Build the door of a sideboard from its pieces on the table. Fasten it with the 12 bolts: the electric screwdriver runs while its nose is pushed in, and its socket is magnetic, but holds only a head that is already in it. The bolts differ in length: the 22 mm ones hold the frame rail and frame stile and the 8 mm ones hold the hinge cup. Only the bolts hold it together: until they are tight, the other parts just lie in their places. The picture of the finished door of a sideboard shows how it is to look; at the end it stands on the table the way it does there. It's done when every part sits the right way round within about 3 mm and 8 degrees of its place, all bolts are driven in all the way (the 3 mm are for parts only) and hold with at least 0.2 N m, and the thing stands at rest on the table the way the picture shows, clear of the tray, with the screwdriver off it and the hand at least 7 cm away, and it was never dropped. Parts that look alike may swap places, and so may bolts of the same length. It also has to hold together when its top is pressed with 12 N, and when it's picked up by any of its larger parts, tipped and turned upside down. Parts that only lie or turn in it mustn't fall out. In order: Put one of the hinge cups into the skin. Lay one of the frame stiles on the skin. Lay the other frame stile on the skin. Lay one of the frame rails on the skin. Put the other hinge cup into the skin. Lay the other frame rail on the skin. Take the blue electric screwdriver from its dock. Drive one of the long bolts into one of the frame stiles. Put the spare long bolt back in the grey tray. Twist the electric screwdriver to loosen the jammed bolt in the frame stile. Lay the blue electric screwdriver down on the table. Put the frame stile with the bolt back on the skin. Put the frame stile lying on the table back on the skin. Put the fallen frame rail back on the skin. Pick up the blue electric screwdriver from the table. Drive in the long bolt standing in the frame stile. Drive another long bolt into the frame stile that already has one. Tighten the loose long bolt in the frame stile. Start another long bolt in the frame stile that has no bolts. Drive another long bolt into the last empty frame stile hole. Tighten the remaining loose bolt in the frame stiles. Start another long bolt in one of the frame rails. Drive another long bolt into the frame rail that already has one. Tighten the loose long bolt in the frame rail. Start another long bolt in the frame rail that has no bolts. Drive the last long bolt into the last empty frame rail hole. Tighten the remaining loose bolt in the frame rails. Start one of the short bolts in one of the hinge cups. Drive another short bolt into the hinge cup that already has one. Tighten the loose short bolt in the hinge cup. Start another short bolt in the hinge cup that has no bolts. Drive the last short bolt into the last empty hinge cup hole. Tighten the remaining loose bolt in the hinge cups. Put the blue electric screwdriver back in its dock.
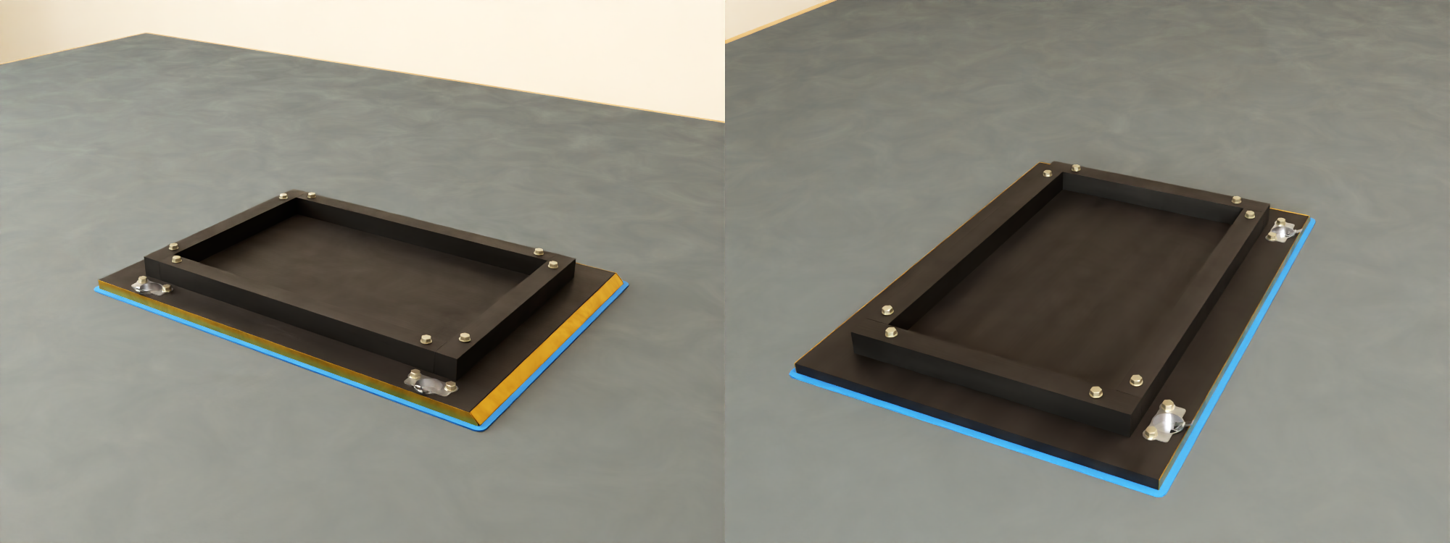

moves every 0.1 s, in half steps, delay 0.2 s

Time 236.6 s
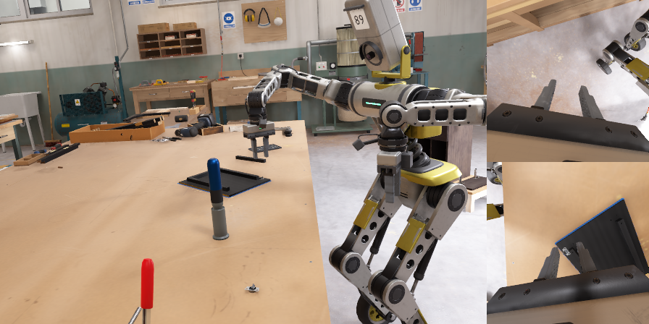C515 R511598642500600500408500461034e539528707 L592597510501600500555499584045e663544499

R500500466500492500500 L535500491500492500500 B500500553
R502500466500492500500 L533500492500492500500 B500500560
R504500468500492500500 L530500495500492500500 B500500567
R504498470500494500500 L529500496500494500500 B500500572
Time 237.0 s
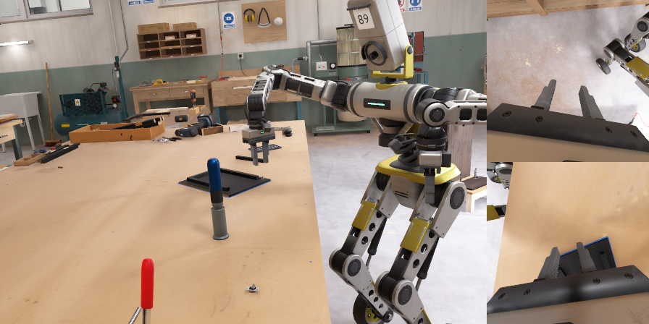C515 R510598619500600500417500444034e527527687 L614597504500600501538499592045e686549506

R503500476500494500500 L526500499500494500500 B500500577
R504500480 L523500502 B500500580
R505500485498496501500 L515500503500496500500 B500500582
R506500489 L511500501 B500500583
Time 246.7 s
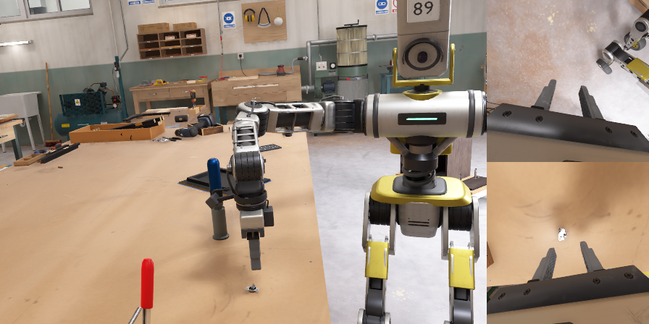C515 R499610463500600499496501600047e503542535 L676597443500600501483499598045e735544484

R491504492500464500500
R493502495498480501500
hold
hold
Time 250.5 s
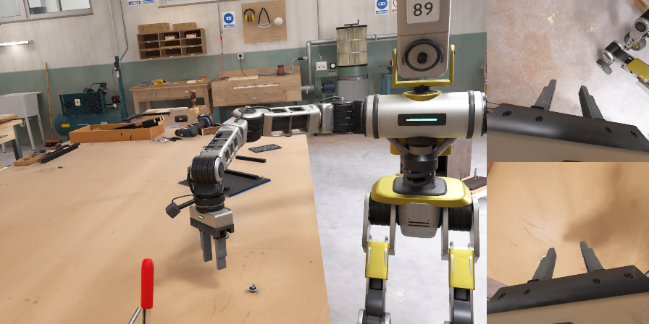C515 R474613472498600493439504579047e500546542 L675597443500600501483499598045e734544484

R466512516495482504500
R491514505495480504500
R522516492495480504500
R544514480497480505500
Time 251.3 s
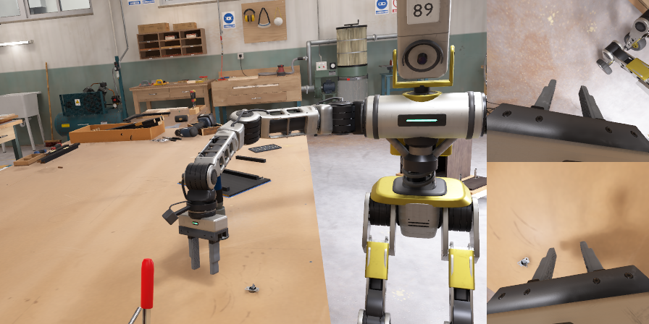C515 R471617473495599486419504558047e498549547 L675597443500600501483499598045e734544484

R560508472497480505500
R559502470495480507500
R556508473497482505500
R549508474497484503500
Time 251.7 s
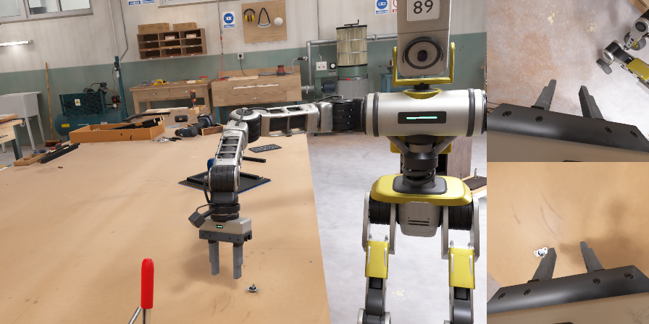C515 R482618468494598483412503547047e499548546 L675597443500600501483499598045e734543484

R538510480497488503500
R526514488498492501500
R513516494
R505516496
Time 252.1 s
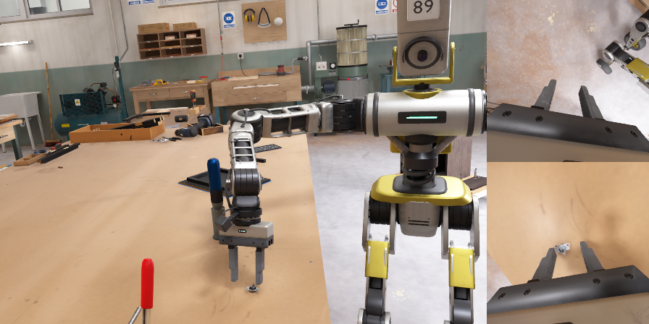C515 R494620461492597479406500535047e500549543 L675597443500600501483499599045e734543484

R500514500498500501500
R501514502e500498497
R500510503500500500500 Le500504500
R500504500
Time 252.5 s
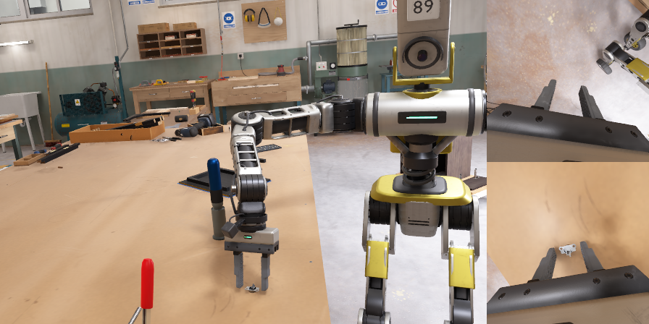C515 R496623461493597478406500534047e500550542 L675597443500600501483499598045e734543484

hold
hold
hold
hold
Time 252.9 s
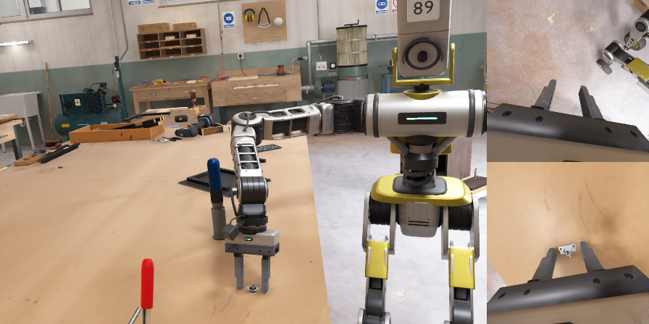C515 R496624461492597478406500533047e500550542 L676597443500600501483499598045e735543484

hold
hold
R500502500500500500493
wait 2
R500502500500500500493
hold
R500502500500500500493
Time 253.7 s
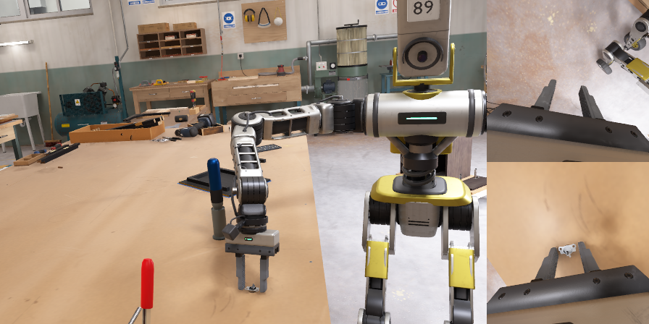C515 R496624461492597478406500533040e500550542 L675597443500600501483499598045e734543484

hold
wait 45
R498496501
R497488500
R499468498e500482503
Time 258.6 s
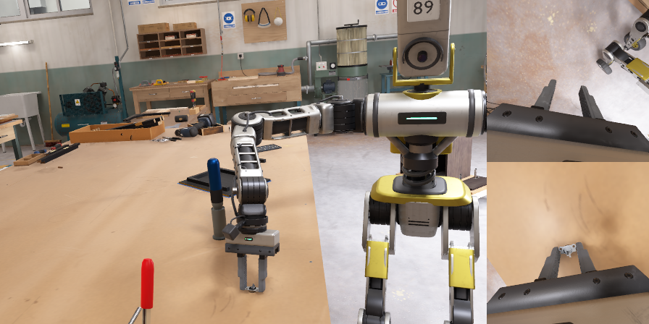C515 R496624461492597478406500533032e500550542 L675597443500600501483499598045e734543484

R500450497
R500442500
R501444502
R500456500
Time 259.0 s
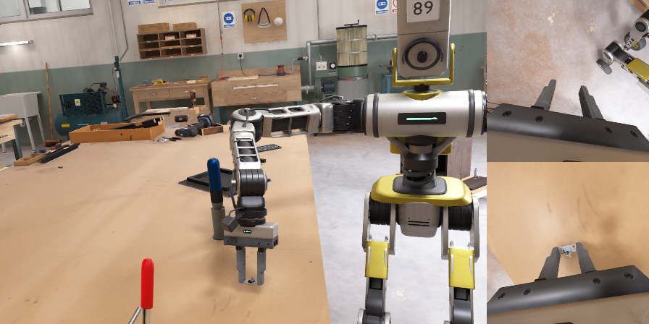C515 R496618461492597478406500534032e500547543 L675597443500600501483499598045e734543484

R500472500
R500486500
hold
hold
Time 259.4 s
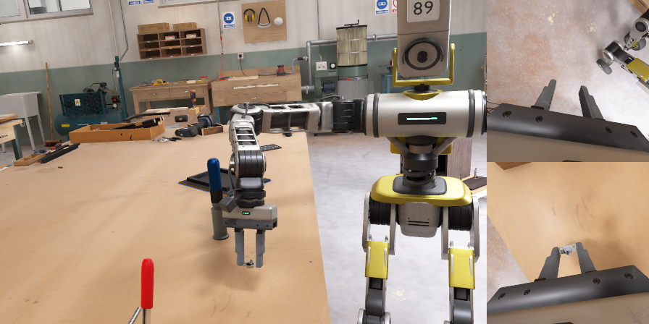C515 R496609461492597478406500534032e500544544 L675597443500600501483499598045e734543484

hold
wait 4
B500500503
R506500489500498500500 L510500505500498500500 B500500515
R523500469500494500500 L526500512500494500500 B500500533
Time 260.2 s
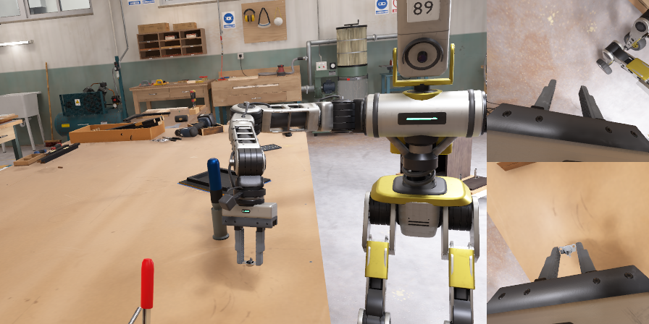C515 R496608461492597478406500533032e500544544 L675597443500600501483499598045e734543484

R543498449500488500500 L547500520500488500500 B500500549
R552498444500486500500e528494444 L552502526500486500500 B500500559
R544500456500488500500 L541500526500488500500 B500500561
R526498475 L522500516 B500500555
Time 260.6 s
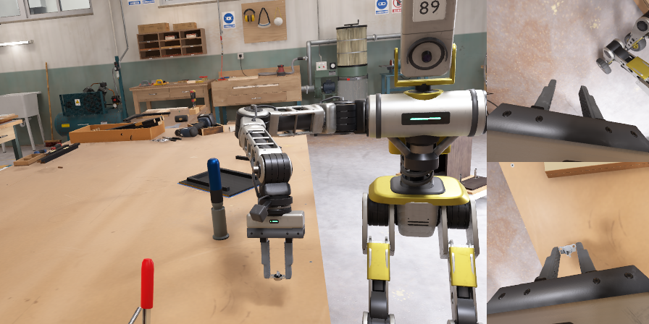C515 R514608440497597478402501517032e504544528 L694597453500600501467499594045e743546498

R498500501500500500500 L500500500500500500500 B500500542
R469502522500506500500 L477500483500506500500 B500500524
R443502538500512500500 L458500467502512499500 B498500507
R436500545499514498500 L454500463502514499500 B493500499
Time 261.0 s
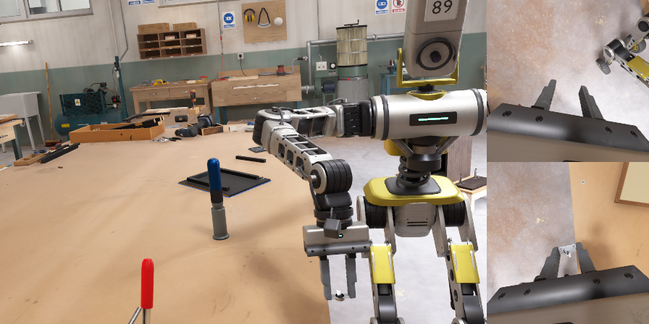C515 R536608423500597478400500499032e515544503 L711597466500600500450499587045e753551524

R451500538499512498500 L464498470500510500500 B485500499
R476498521 L483498486498506501500 B477500500
R494498508 B469500500
R495498504 L499500498 B462500500
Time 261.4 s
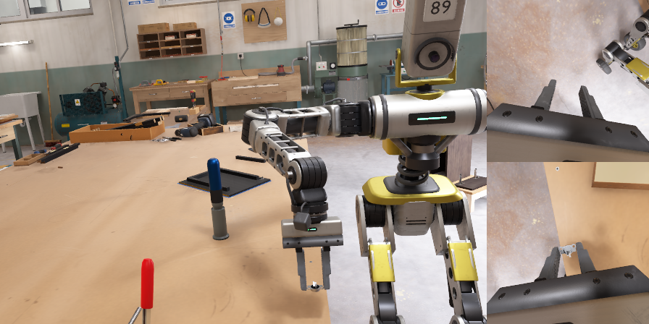C515 R526609434499597477400501508032e508544514 L704597464500600501457499590045e751545518

B455500500
B449500500
B444500500
B439500501
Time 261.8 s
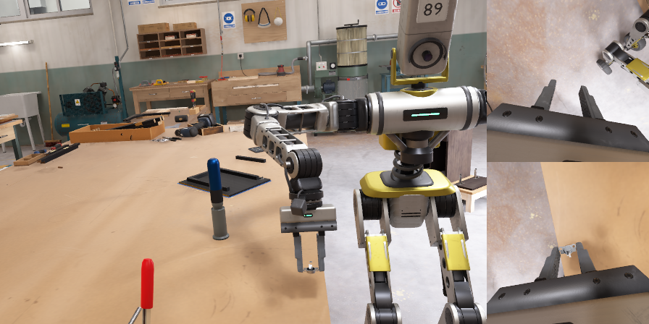C515 R527608449499597477400500508032e510544531 L705597478500600501458499591045e752544532

B435500501
B431500500
B429500500
B428500500
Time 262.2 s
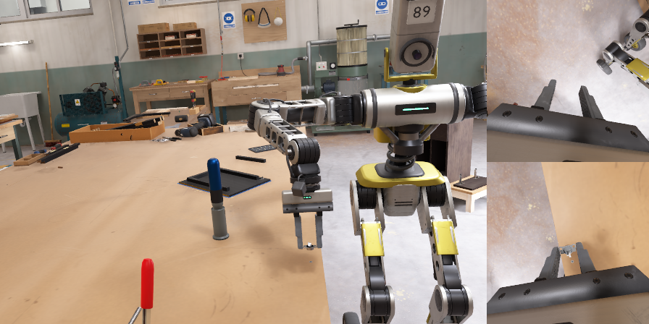C515 R531608478499597477400500508032e513544556 L709597507500600501458499591045e755544558

B428500500
B428500500
B428500500
B430500500
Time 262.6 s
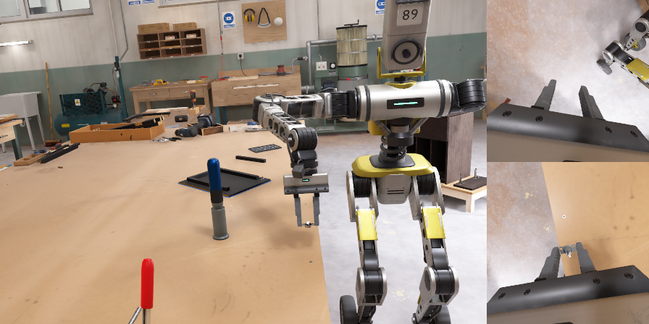C515 R535608508499597477400500508032e516544586 L713597538500600501458499591045e759544588

B434500500
B438500500
B442500500
B447500500
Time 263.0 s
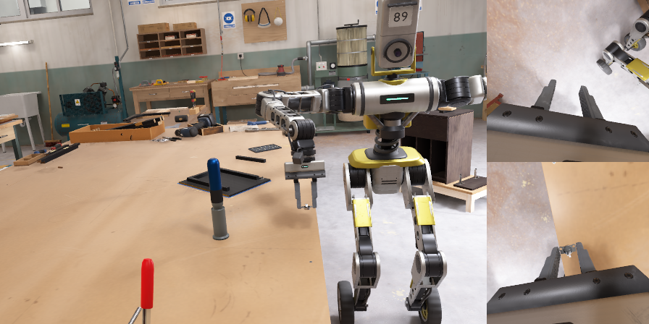C515 R538608538499597477400500508032e520544616 L716597567500600501458499591045e763544618

B453500500
B460500500
B467500500
B475500501
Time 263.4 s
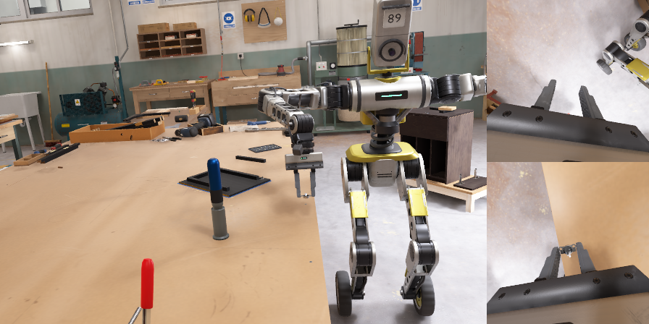C515 R541608559499597477400500508032e523544639 L719597588500600501458499591045e765544641

B482500500
B490500500
B497500498
R494502502501502502500 L493500495502502499500 B500500491
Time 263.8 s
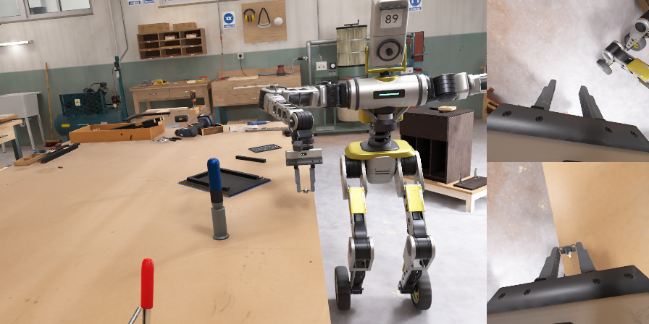C515 R542608569499597477400500508032e524544650 L720597598500600501458499591045e767544653

R481502514501504502500 L484500488502504499500 B501500479
R467500529500508500500 L473500481500508500500e485478471 B500500467
R459500538499510498500 L465500478500510500500 B500500457
R460500540500510500500 L462498477500510500500 B499500447
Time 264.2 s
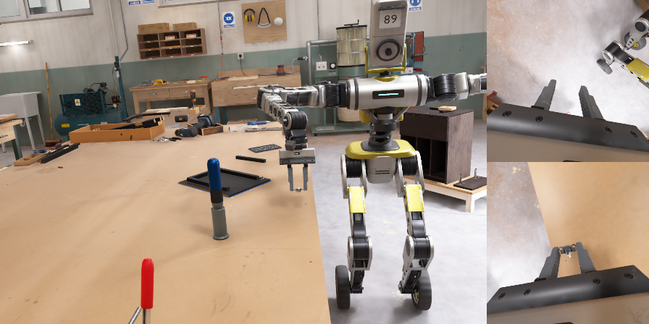C515 R534608575496597478401500514032e522544655 L714597594500600501463499593045e765543648

R463500540500510500500e484496540 L463500482500510500500 B499500438
R469500537502508499500 L466500485498508501500 B500500431
R475500535500508500500 L470500489498506501500 B500500426
R484502530500506500500 L474500491500506500500 B500500423
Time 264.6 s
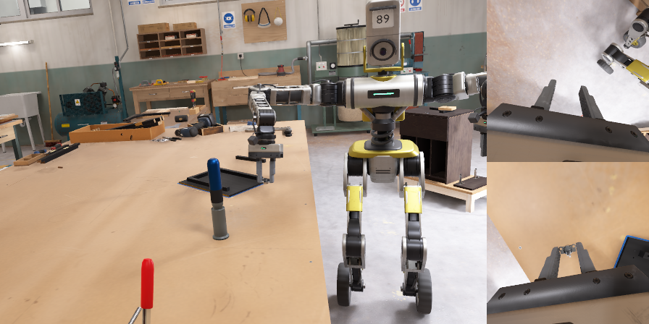C515 R512608600492597478406500534032e514544683 L692597582501600501483499599045e750538623

R488498523500504500500 L480498496500506500500 B500500421
R492498515 L487500498 B500500420
R498500507 B500500422
R502500499 L501500502 B500500426
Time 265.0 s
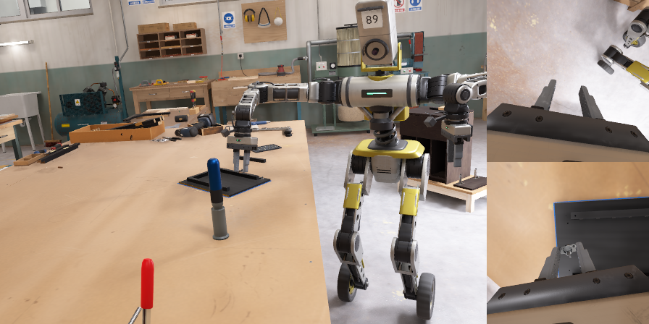C515 R489608644486597482420500560032e515545719 L655597573501600501514499599045e726536597

R504500489 L508500501500498500500 B500500431
R503500479500498500500 L517500498500496500500 B500500438
R504500470500494500500 L524500497500494500500 B500500447
R506500461500492500500 L530500495498494501500 B500500456
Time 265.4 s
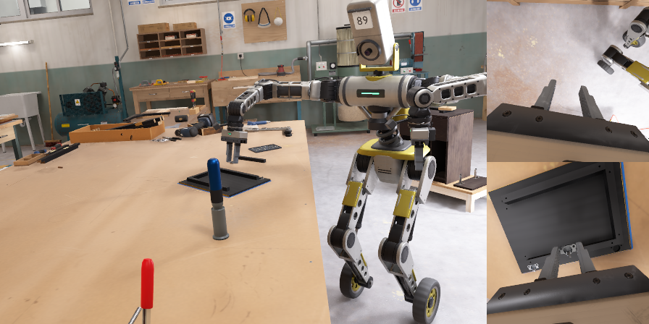C515 R482608674483597484433500575032e523545747 L631597573501600501532499595045e702536582

R505500454501492502500 L534500494500492500500 B500500467
R504500449501492502500 L539500493500490500500 B500500478
R504500444500490500500 L543500492500490500500 B500500490
R504500444500490500500 L543500492500490500500
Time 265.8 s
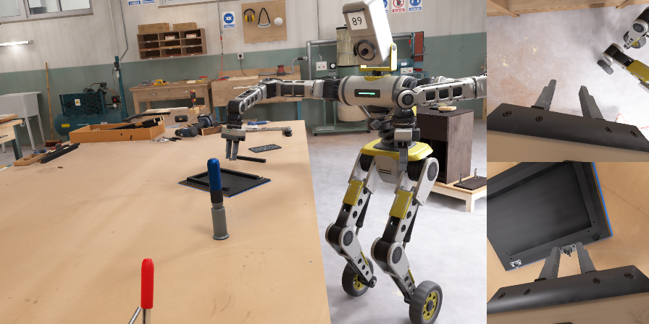C515 R480608688482597486440500580032e528544757 L620597574501600501540499591045e692538576

R505498451500492500500 L537500494500492500500
R504500468500494500500e495492473 L524500497500494500500
R501500486 L511500501
L503500500
